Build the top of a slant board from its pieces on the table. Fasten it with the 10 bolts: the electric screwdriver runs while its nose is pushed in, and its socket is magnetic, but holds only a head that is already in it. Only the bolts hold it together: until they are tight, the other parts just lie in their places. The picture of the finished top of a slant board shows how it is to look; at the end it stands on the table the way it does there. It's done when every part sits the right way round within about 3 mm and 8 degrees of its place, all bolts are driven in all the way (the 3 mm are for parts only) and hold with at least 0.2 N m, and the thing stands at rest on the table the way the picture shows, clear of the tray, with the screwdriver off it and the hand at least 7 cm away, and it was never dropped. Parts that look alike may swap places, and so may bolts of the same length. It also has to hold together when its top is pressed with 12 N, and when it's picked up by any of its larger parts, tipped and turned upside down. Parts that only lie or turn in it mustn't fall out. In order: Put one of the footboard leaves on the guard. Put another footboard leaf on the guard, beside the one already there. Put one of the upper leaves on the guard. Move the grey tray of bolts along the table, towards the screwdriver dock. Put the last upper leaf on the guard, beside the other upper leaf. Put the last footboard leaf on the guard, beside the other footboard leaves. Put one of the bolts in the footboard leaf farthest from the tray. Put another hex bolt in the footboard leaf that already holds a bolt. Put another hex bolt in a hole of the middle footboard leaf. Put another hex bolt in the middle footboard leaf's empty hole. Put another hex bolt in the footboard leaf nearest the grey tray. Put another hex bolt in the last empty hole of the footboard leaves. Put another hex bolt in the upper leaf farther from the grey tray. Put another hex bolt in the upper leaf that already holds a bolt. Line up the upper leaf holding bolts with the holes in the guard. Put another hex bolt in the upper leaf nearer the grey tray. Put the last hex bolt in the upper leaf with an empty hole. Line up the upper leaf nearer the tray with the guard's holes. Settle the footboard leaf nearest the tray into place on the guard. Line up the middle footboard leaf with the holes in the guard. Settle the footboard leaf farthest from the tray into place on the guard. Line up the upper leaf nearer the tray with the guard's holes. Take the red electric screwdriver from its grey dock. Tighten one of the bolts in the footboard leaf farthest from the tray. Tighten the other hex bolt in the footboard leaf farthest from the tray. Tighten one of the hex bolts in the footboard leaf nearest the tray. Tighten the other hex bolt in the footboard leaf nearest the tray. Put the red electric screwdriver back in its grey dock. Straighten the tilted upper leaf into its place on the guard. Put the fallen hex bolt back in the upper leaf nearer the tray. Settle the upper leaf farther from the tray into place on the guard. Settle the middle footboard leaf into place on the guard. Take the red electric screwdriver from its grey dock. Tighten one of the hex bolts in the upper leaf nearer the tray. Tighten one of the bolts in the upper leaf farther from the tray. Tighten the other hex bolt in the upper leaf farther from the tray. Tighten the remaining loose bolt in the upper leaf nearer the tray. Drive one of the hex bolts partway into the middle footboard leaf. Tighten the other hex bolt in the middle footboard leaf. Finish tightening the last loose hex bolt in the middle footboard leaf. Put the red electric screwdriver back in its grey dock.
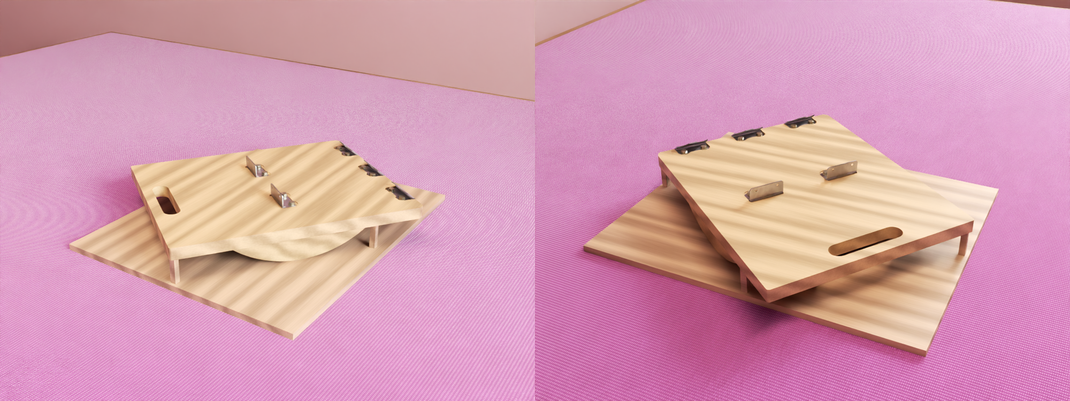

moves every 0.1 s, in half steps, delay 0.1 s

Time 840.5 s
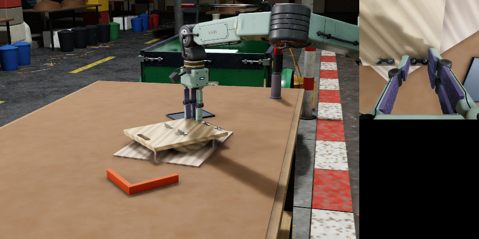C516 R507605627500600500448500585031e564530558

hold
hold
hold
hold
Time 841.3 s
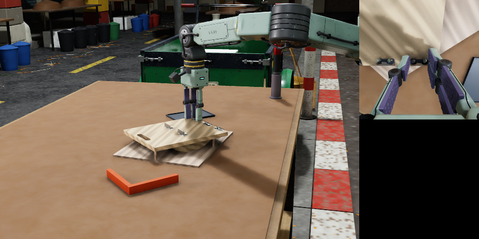C516 R507605627500600500448500585031e564530558

hold
hold
hold
hold
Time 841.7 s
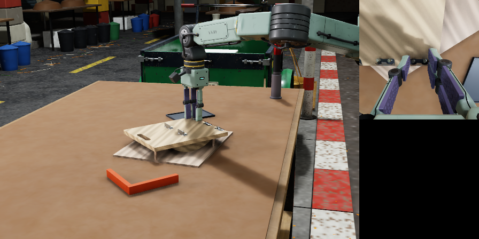C516 R507605627500600500448500585031e564530558

hold
hold
hold
hold
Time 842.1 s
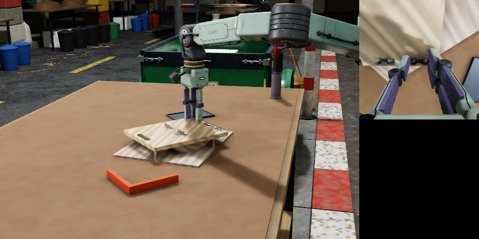C516 R507605627500600500448500585031e564530558

hold
hold
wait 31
R500500500500500500515
R500500500500500500507
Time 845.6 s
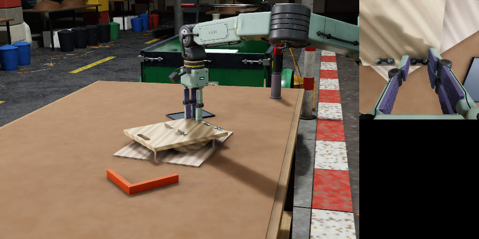C516 R507605627500600500448500585032e564530558

hold
hold
hold
hold
